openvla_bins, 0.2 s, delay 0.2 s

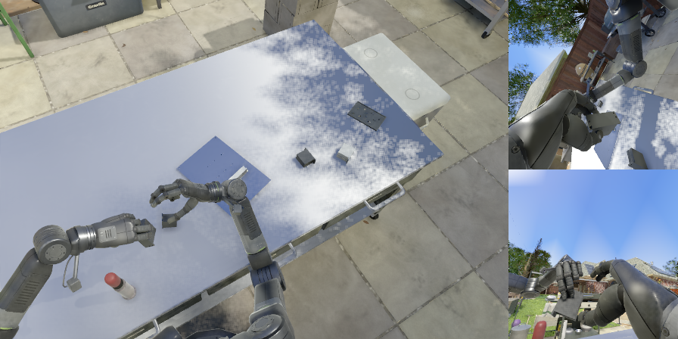R -256 116 1001, -80 58 -12, -38 -65 -66, 70, tips 15 5 125, 24 89 125, 6 90 126, -10 41 66, -22 39 59. L -310 175 975, 26 7 96, -94 24 24, 24, tips 15 -26 124, 24 -65 125, 6 -65 126, -10 -43 56, -22 -42 50. Base. Camera 1244, 4 -50 -87

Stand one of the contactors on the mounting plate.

128 128 127 128 128 128 196 128 128 128 128 128 128 128 128 128 128 128 128 128 128 128 128 128 127 128 130 128 25 128 128 128 128 128 128 128 128 128 128 128 128 128 128 128 128 128 128
